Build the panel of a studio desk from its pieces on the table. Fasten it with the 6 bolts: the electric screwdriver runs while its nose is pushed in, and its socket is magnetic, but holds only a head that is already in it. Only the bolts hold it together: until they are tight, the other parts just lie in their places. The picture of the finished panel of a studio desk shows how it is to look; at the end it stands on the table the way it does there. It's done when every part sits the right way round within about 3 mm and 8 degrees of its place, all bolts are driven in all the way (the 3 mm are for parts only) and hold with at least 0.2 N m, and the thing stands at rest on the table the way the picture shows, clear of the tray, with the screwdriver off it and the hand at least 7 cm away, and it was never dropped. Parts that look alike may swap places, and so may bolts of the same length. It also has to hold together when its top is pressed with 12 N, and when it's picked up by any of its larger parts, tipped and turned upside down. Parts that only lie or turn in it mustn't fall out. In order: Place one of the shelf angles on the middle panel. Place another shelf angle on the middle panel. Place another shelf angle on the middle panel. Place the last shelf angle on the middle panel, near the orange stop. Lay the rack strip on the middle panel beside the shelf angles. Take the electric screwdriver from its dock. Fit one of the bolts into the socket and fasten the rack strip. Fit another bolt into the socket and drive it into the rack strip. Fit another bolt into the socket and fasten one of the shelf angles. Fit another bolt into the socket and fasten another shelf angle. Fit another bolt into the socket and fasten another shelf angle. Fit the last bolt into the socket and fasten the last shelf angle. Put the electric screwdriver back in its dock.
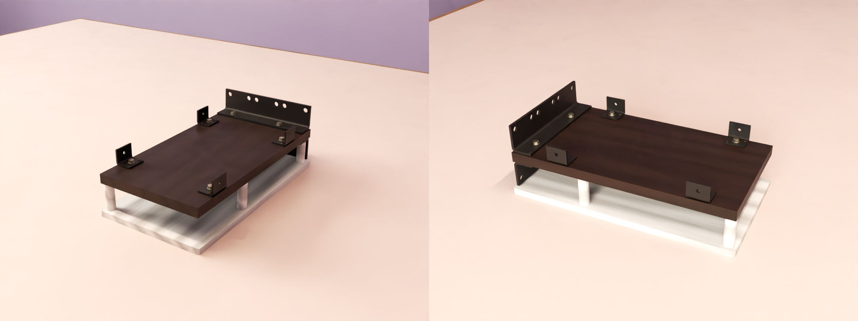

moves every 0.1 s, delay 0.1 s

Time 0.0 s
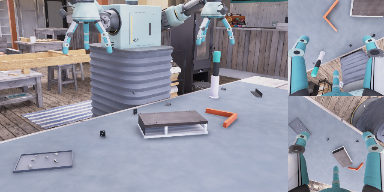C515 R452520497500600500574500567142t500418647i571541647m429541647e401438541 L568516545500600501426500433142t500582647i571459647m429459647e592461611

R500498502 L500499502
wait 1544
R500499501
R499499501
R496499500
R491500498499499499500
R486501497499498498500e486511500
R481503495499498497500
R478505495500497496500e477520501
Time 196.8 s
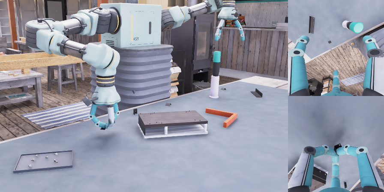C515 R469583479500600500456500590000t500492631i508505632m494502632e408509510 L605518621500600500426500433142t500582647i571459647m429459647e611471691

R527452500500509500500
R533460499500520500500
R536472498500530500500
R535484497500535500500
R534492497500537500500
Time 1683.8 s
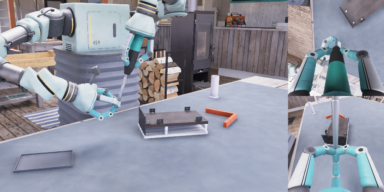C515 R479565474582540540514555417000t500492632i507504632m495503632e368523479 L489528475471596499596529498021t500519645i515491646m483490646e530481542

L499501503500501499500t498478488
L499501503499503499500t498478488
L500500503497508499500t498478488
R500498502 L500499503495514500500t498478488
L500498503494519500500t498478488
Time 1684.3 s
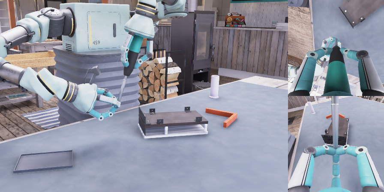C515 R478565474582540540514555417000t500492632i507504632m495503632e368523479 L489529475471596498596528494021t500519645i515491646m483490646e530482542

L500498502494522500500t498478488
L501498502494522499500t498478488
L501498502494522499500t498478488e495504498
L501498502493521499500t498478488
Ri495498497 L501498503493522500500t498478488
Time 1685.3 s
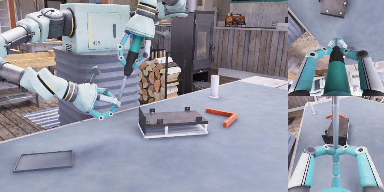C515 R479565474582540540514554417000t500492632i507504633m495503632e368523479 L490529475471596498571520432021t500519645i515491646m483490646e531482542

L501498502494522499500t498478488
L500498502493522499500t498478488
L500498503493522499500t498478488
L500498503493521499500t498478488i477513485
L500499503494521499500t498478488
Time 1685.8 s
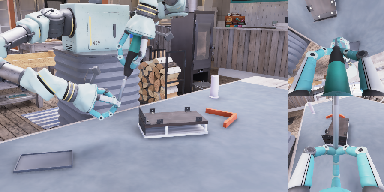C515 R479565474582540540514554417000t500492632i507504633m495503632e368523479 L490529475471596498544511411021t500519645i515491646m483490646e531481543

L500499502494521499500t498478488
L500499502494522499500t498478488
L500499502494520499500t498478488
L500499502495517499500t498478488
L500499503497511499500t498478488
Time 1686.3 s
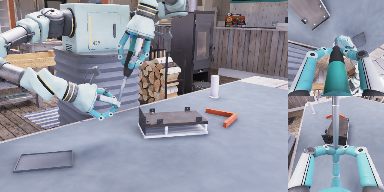C515 R479565474582540540514555417000t500492632i507504633m494503632e368523479 L489529475471596498512501401021t500519645i515491646m483491646e531481543

Lt498478488
Lt498478488
L501498502500500500500t498478488
Lt498478488
Lt498478488
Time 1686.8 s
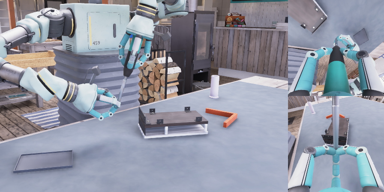C515 R479565474582540540514555417000t500492632i507504633m494503632e368523479 L490529475471596498503498400021t500519645i515491646m483491646e531481543

Lt498478488
Lt498478488
Lt498478488
Lt498478488
R500499501 Lt498478488
R499500501t500503499i497498498m503498498 Lt498478488
R499501501t500502499m502499499 Lt498478488
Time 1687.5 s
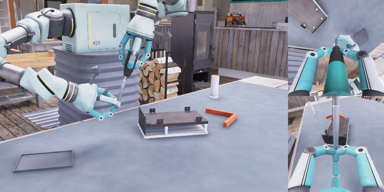C515 R479565474582540540514554417000t500492632i507504633m494503632e368523479 L490529475471596498503498400021t500519645i515491646m483491646e531481543

R498502501i498499498 Lt498478488
R498505500 L500498503t498478488
R497507500i498499498m502499499 Lt498478488
R497509501i498499499 Lt498478488
R497510502t500501499m501499499 Lt498478488
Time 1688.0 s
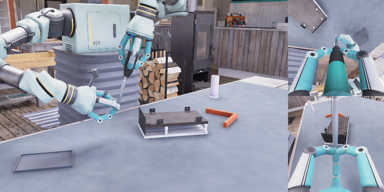C515 R478567474582540540514555417000t500492633i507504633m494503632e367524479 L490529475471596498503498400021t500519645i515491646m483490646e531481543

R498507502 Lt498478488
Lt498478488
Lt498478488
Lt498478488
Lt498478488
Lt498478488
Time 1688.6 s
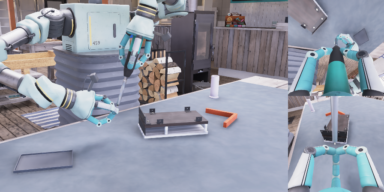C515 R477570474582540540514555417000t500492633i507504633m494504632e367525480 L490529475471596498503499400021t500519645i515491646m483490646e531481543

Lt498478488
Lt498478488
Lt498478488
Lt498478488
Lt498478488
Lt498478488
Lt498478488
Lt498478488
Lt498478488
Lt498478488
Lt498478488
Lt498478488
Lt498478488
Lt498478488
Lt498478488
Lt498478488
Lt498478488
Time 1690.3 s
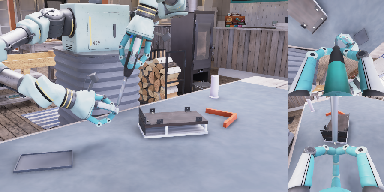C515 R477570474582540540514555417000t500492633i507504633m494504632e367525480 L490529475471596498503499400021t500519645i515491646m483490646e531481543

Lt498478488
Lt498478488
Lt498478488
Lt498478488
Lt498478488
Lt498478488
Lt498478488
Lt498478488
Lt498478488
Lt498478488
Lt498478488
Lt498478488
Lt498478488
Lt498478488
Lt498478488
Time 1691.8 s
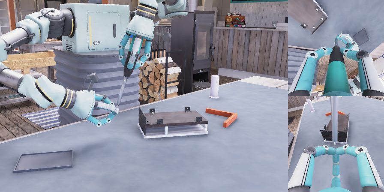C515 R477570474582540540514555417000t500492633i507504633m494504632e367525480 L490529475471596498503499400021t500519645i515491646m483490646e531481543

Lt498478488
Lt498478488
Lt498478488
Lt498478488
Lt498478488
Lt498478488
Lt498478488
Lt498478488
Lt498478488
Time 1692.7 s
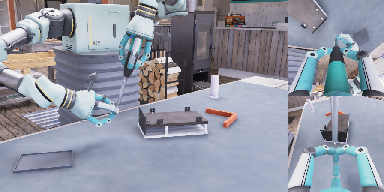C515 R477570474582540540514555417000t500492633i507504633m494504632e367525480 L490529475471596498503499400021t500519645i515491646m483490646e531481543

Lt498478488
Lt498478488
Lt498478488
Lt498478488
Lt498478488
Lt498478488
Lt498478488
Lt498478488
Lt498478488
Lt498478488
Lt498478488
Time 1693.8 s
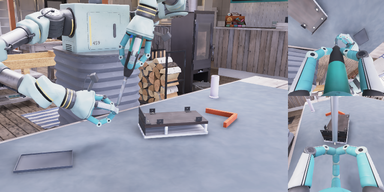C515 R477570474582540540514555417000t500492633i507504633m494504632e367525480 L490529475471596498503499400021t500519645i515491646m483490646e531481543

Lt498478488
Lt498478489
Lt498478489
Lt498478488
Lt498478488
Lt498478488
Lt498478488
Lt498478488
Lt498478488m531521473
Lt498478488
Lt498478488
Lt498478488
Lt498478488
Lt498478488
Lt498478488
Lt498478488
Lt498478488
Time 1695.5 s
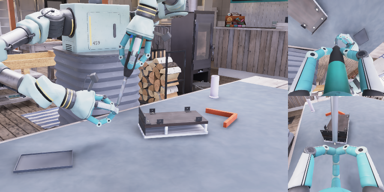C515 R477570474582540540514555417000t500492633i507504633m494504632e367525480 L490529475471596498503499400021t500519646i515491646m483491646e531481543

Lt498478488
Lt498478488
Lt498478488
Lt498478488
Lt498478488
Lt498478488
Lt498478488
Lt498478488
Lt498478488
Lt498478488
Lt498478488
Lt498478488
Lt498478488
Lt498478488
Lt498478488
Lt498478488
Lt498478488
Lt498478488
Lt498478488
Lt498478488i478513485
Lt498478488
Lt498478488
Lt498478488
Lt498478488
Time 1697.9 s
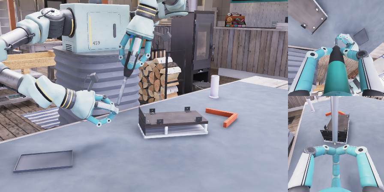C515 R477570474582540540514555417000t500492633i507504633m494504632e367525480 L490529475471596498503499400021t500519646i515491646m483490646e531481543

Lt498478488
Lt498478488
Lt498478488
Lt498478488
L501497503t498478488
L506497506500500499500t498478488
L513497511500500497500t498478488
L526496519500500495500t498478488
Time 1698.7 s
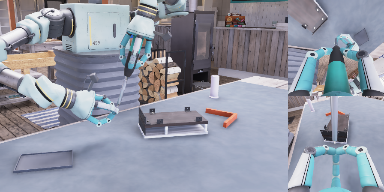C515 R477570474582540540514555417000t500492633i507504633m494504632e367525480 L491529476472596498503499400021t500519646i515491646m483491646e531481543

R502498502500500501500e504497497 L536496527500500493500t498478488
R507497504499500504500 L545496534501500492500t498478488
R514495506499500509500 L548497537501500491500t498478488
R522494510498500515500 L550496538501500490500t498478488
R528493511497500519500 L550497537501500490500t498478488
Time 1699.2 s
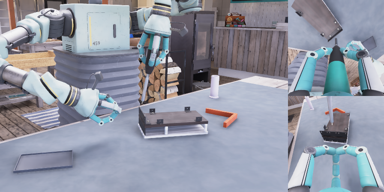C515 R480570475579546540510555417000t500492633i507504633m494504632e369523478 L508529488483599498502499400021t500519646i515491646m483491646e545477552

R531492513497501521500t500501500i499500500m500500499 L550497538501500490500t498478488
R531492512497501522500t500499500i501501500m498501500 L549497536501500490500t498478488
R531492512496502522500t500498500i502502500m497502500 L545500532501500492500t498478488
R532493512496502522500t500497500i503502500m497502501e560462488 L541504527501501494500t498478488
R533493512496502522500 L538510520501501496500t498478488
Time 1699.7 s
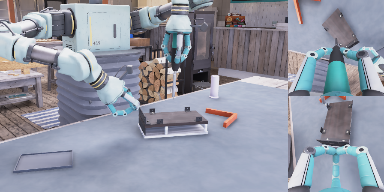C515 R493568480561571536492551414003t500490633i508505633m492505632e387510470 L531529503498600499502499400021t500519646i515491646m483491646e558472568

R533493512496502522500t500498500i502501500m498501500 L534515514t498478488
R533493512495503522500 L526520509t498478488
R532492511495503522500t500498500i501501500m498501500 L516521506t498478488
R532492512494503522500 L507518504t498478488
R531495513495502521500t500498500i501501500 L502514502t498478488
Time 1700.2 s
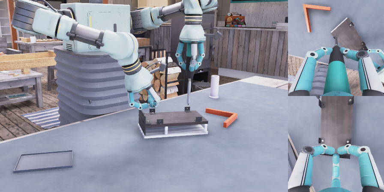C515 R507566484534589530473540412009t500487633i511506633m489506633e416494469 L543538508500600500502500400021t500519646i515491646m483491646e565475575

R530502514495502520500 L499508501t498478488
R527511513495502517500 Lt498478488
R519520511496502511500 Lt498478488
R510526509498501506500 Lt498478488
R503527507 Lt498478488
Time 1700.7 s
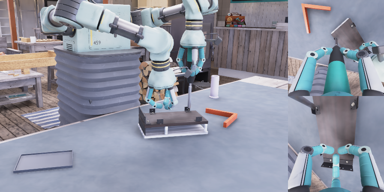C515 R519571489510597523461525411011t500486633i512507633m488507633e444489479 L544541508500600500502500400021t500519646i515491646m483491646e566478575

R500523506 Lt498478488
R499517504 Lt498478488
R499511503 Lt498478488
R499507502 Lt498478488
R499506502i501500500 Lt498478488
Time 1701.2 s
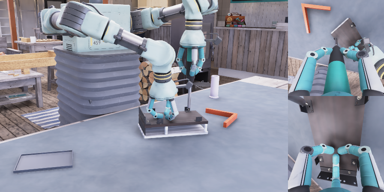C515 R519579491509597523461525411011t500486633i511507632m488506632e448495480 L543541508500600500502500400021t500519646i515491646m483491646e566478575

Lt498478488
Lt498478488
Rm499502502 Lt498478488
Ri502502503 Lt498478488
Rm498503503 Lt498478488
Lt498478488
Lt498478488
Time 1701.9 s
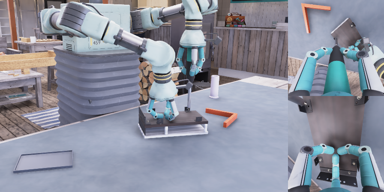C515 R519580491510597522461524411010t500486633i511506631m489506631e448496480 L543541508500600500502500400021t500519646i515491646m483491646e566478575

Ri503502504m498503504 Lt498478488
Lt498478488
Rm497504504 Lt498478488i478513486
Ri504503504 Lt498478488
Rm497504504 Lt498478488
Ri504503505 Lt498478488
Lt498478488
Ri505502505 Lt498478488
Rm496504505 Lt498478488
Lt498478488
Ri506503505 Lt498478488
Lt498478488
Rm496505505 Lt498478488
Ri507503505 Lt498478488
Lt498478488
Lt498478488
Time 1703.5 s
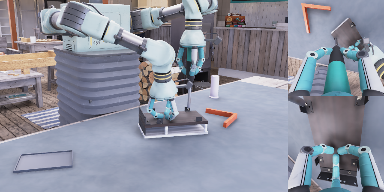C515 R520579491510597522461524411011t500486633i511507632m489507632e448496480 L543541508500600500502500400021t500519646i515491646m483491646e566478575

R498506501m495505504 Lt498478488
Ri508502505 Lt498478488
Rm494505504 Lt498478488
Lt498478488
Lt498478488
Ri509503505 Lt498478488
Lt498477488
Rm494506505 Lt498477488
Ri509503505 Lt498478488
Lt498478488
Ri509503505m493506505 Lt498478488
Lt498477488
Lt498477488
Lt498478488
Lt498478488
Ri508503506 Lt498477488
Rm493506506 Lt498477488
Rm492506506 Lt498477488
Lt498478488
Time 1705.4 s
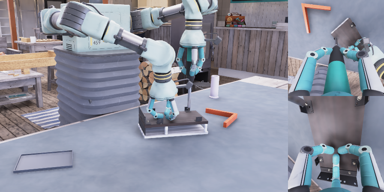C515 R520579491510597522461524411012t500486633i513507633m488507632e448496480 L543541508500600500502500400021t500519646i515491646m483490646e566478575

Lt498478488
Lt498477488
Ri507504506 Lt498477488
Lt498477488
Lt498477488
Lt498477488
Ri507504505 Lt498477488
Lt498477488
Lt498477488
Lt498477488
Lt498477488
Lt498477488
Lt498477488
Lt498477488
Lt498477488
Lt498477488
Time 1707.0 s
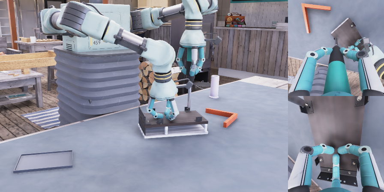C515 R520579491510597522461524411012t500486633i512507633m488507633e448496480 L543541508500600500502500400021t500519646i515491646m483490646e566478575

Lt498477488
Lt498477488
Rm492505506 Lt498477488
Ri507505505 Lt498477488
Lt498477488
Lt498477488
Lt498477488
Lt498477488
Lt498477488
Lt498477488
Rm492505505 Lt498477488
Ri507505504 Lt498477488
Lt498477488
Lt498477488
Lt498477488
Rm492504506 Lt498477488
Ri506505505 Lt498477488
Lt498477488
Lt498477488
Lt498477488
Lt498477488
Lt498477488
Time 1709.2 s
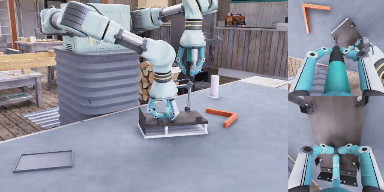C515 R520579491510597522461524411012t500486633i513507632m488507632e448496480 L543541508500600500502500400021t500519646i515491646m483490646e566478575

Ri505504505 Lt498477488
Lt498477488
Lt498477488
Lt498477488
Lt498477488
Lt498477488
Rm493504506 Lt498477488
Ri505505505 Lt498477488
Lt498477488
Lt498477488
Lt498477488
Lt498477488
Lt498477488
Lt498477488
Lt498477488
Lt498477488
Ri505505504 Lt498477488
Lt498477488
Lt498477488
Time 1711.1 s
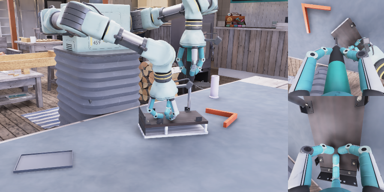C515 R520579491510597522461524411012t500486633i512507633m488507633e448495480 L543541508500600500502500400021t500519646i515491646m483490646e566478575

Lt498477488
Lt498477487
Lt498477487
Lt498477488
Lt498477488
Rm494504505 Lt498477488
Lt498477487
Lt498477487
Lt498477487
Lt498477487
Ri504505503 Lt498477488
Lt498477488
Lt498477487
Rm494503505 Lt498477487
Lt498477487
Lt498477487
Lt498477487
Lt498477487
Lt498477487
Lt498477487
Lt498477487
Lt498477487
Lt498477487
Lt498477487
Lt498477487
Ri503504504 Lt498477487
Lt498477487
Lt498477487
Ri503504503 Lt498477487
Lt498477487
Ri503505503 Lt498477487
Lt498477487
Lt498477487
Lt498477487
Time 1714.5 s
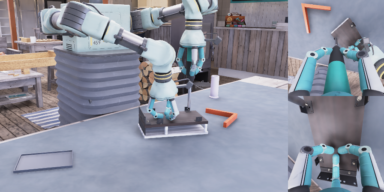C515 R520579491510597522461524411012t500486633i512507633m488507633e448496480 L543541508500600500502500400021t500519646i515491646m483490646e566478575

Lt498477487
Lt498477487
Lt498477487
Lt498477487
Lt498477487
Lt498477487
Ri502505503 Lt498477487
Lt498477487
Lt498477487
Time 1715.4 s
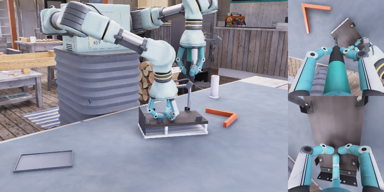C515 R520579491510597522461524411012t500486633i512507633m488507633e448496480 L543541508500600500502500400021t500519646i515491646m483490646e566478575

Lt498477487
Lt498477487
Lt498477487
Lt498477487
Lt498477487
Rm494504504 Lt498477487
Lt498477487
Lt498477487
Lt498477487
Lt498477487
Rm495503505 Lt498477487
Lt498477487
Lt498477487
Lt498477487
Lt498477487
Lt498477487
Rm496503505 Lt498477487
Lt498477487
Lt498477487
Ri502504503 Lt498477487
Lt498477487
Lt498477487
Lt498477487
Lt498477487
Lt498477487
Lt498477487
Lt498477487
Lt498477487
Lt498477487
Lt498477487
Lt498477487
Lt498477487
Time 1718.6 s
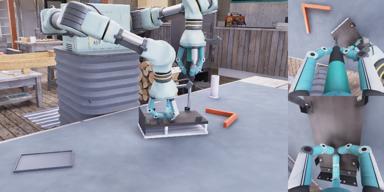C515 R520579491510597522461524411012t500486633i512507633m488507633e448496480 L543541508500600500502500400021t500519646i515491646m483490646e566478575

Lt498477487
Lt498477487
Lt498477487
Ri501504503 Lt498477487
Lt498477487
Lt498477487
Lt498477487
Lt498477487
Lt498477487
Lt498477487
Rm496504504 Lt498477487
Lt498477487
Lt498477487
Lt498477487
Lt498477487
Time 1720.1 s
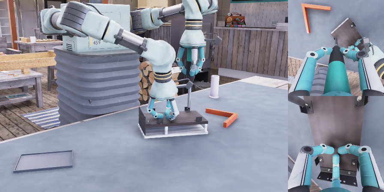C515 R520579491510597522461524411012t500486633i512507633m488507633e448496480 L543541508500600500502500400021t500519646i515491646m483490646e566478575

Lt498477487
Lt498477487m531522472
Ri501504502 Lt498477487
Lt498477487
Lt498477487
Lt498477487
Lt498477487
Lt498477487
Lt498477487
Lt498477487
Lt498477487
Lt498477487
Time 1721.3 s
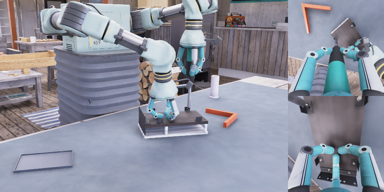C515 R520579491510597522461524411012t500486633i512507633m488507633e448496480 L543541508500600500502500400021t500519646i515491646m483491646e566478575

Lt498477487
Lt498477487
Lt498477487
Lt498477487
Lt498477487
Lt498477487
Lt498477487
Lt498477487
Lt498477487
Lt498477487
Lt498477487
Lt498477487
Lt498477487
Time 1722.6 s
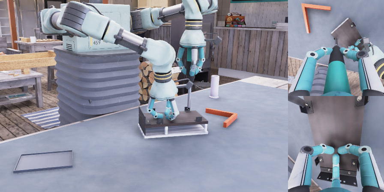C515 R520579491510597522461524411012t500486633i512507633m488507633e448496480 L543541508500600500502500400021t500519646i515491646m483491646e566478575

Lt498477487
Lt498477487
Rm497504504 Lt498477487
Lt498477487
Lt498477487
Lt498477487
Lt498477487
Lt498477487
Lt498477487
Lt498477487
Lt498477487
Lt498477487
Lt498477487m531521472
Lt498477487
Lt498477487
Lt498477487
Lt498477487
Lt498477487
Lt498477487
Lt498477487
Lt498477487
Lt498477487
Lt498477487
Lt498477487
Lt498477487
Lt498477487
Lt498477487
Rm497504504 Lt498477487
Rm497504504 Lt498477487
Rm497504504 Lt498477487
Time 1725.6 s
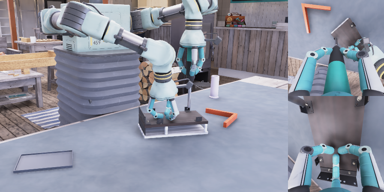C515 R520579491510597522461524411012t500486633i512507632m488507632e448496480 L543541508500600500502500400021t500519646i515491646m483491646e566478575

Rm497504504 Lt498477487
Rm497504503 Lt498477487
Lt498477487
Lt498477487
Ri500504502 Lt498477487
Lt498477487
Lt498477487
Lt498477487
Lt498477487
Lt498477487
Lt498477487
Lt498477487
Ri501503502 Lt498477487
Rm498504504 Lt498477487
Lt498477487
Lt498477487
Lt498477487
Lt498477487
Ri500503502 Lt498477487
Lt498477487
Lt498477487
Lt498477487
Lt498477487
Ri500503503 Lt498477487
Lt498477487
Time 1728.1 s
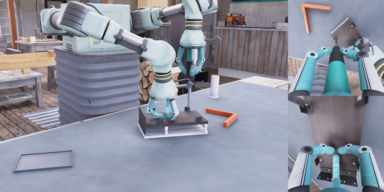C515 R520579491510597522461524411012t500486633i512507633m488507633e448496480 L543541508500600500502500400021t500519646i515491646m483491646e566478575

Lt498477487
Lt498477487
Lt498477487
Rm498504504 Lt498477487
Lt498477487
Lt498477487
Lt498477487
Ri500503502 Lt498477487
Lt498477487
Lt498477487
L499499501t498477487
L499499500t498477487
L498500500t498477487
L498500499t498477487
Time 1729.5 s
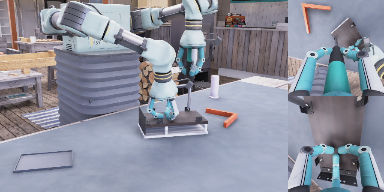C515 R520579491510597522461524411012t500486633i512507633m488507633e448495480 L543541508500600500502500400021t500519646i515491646m483491646e566478575

L498501500t498477487
L498501500t498477487
Lt498477487
L499500500t498477487
Ri501503501 L499500500t498477487
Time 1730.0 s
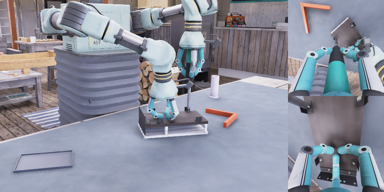C515 R520579491510597522461524411012t500486633i512507633m488507633e448495480 L543542508500600500502500400021t500519646i515491646m483491646e566479574

L500500501t498477487
L500500501t498477487
Lt498477487
Lt498477487
Lt498477487
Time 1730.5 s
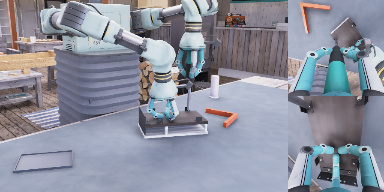C515 R520579491510597522461524411012t500486633i512507632m488507633e448496480 L543543508500600500502500400021t500519646i515491646m483491646e566480575

Ri500503502 Lt498477487
Lt498477487
Rm497504504 Lt498477487
Lt498477487
Lt498477487
L499499501t498480490i481511489m528519478
Rm496504504 L498500501t499491496i492505496m513509492
L498501501500500499500t500501500i501500500m499500500
Lt500502500i501499500m499499500
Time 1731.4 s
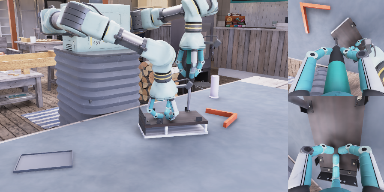C515 R520579491510597522461524411012t500486633i512507632m488507633e448496480 L543543508500600500502500400022t500519646i515491646m483490646e566480575

hold
L499497500
Rm496505504 L499494499
L499491499t500499499
L498489499t500498499m501501499
